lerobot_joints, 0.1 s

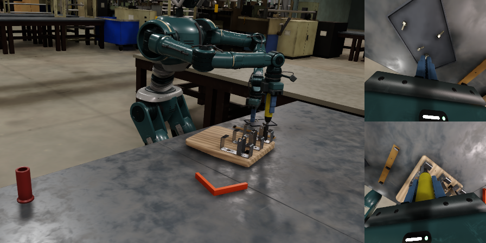R joints 83 19 -84 69 -98 90 4, 562 -94 940, 3 0 -100, 71 -70 2, 33. L joints 86 44 -123 107 -105 57 78, 392 209 775, 0 0 -100, 16 -99 0, 3. Torso joints 402. Base. Camera 979 -1503 1353, -48 81 -33, 85 53 5
{"right_j1.pos": 83.2, "right_j2.pos": 18.8, "right_j3.pos": -84.0, "right_j4.pos": 68.9, "right_j5.pos": -98.3, "right_j6.pos": 90.4, "right_j7.pos": 4.2, "right_grip.pos": 30, "left_j1.pos": 86.2, "left_j2.pos": 44.0, "left_j3.pos": -123.3, "left_j4.pos": 107.2, "left_j5.pos": -105.0, "left_j6.pos": 57.1, "left_j7.pos": 77.8, "left_grip.pos": 2, "t1.pos": 402.1, "forward.pos": 0.0, "left.pos": 0.0, "turn_left.pos": 0.0}

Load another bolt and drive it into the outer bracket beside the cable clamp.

{"right_j1.pos": 82.7, "right_j2.pos": 18.8, "right_j3.pos": -84.2, "right_j4.pos": 68.7, "right_j5.pos": -98.5, "right_j6.pos": 89.8, "right_j7.pos": 4.2, "right_grip.pos": 0, "left_j1.pos": 86.3, "left_j2.pos": 44.0, "left_j3.pos": -123.2, "left_j4.pos": 107.1, "left_j5.pos": -104.9, "left_j6.pos": 57.1, "left_j7.pos": 77.7, "left_grip.pos": 0, "t1.pos": 401.8, "forward.pos": -0.1, "left.pos": -0.2, "turn_left.pos": 0.0}
